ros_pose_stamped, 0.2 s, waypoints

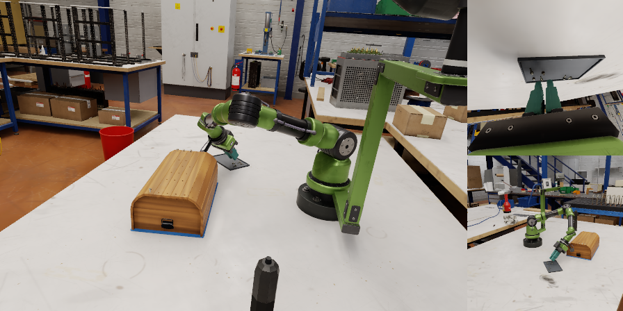R 334 -227 43, -34 -59 -73, 87 -50 0, 10. Camera 163 890 493, 14 -92 -37, -98 -18 7
pose: {position: {x: 0.3343, y: -0.2271, z: 0.0432}, orientation: {x: 0.805, y: 0.466, z: -0.319, w: 0.182}}
gripper: {position: 0.0101}

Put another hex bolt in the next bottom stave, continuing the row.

pose: {position: {x: 0.3335, y: -0.2282, z: 0.0352}, orientation: {x: 0.805, y: 0.465, z: -0.319, w: 0.182}}
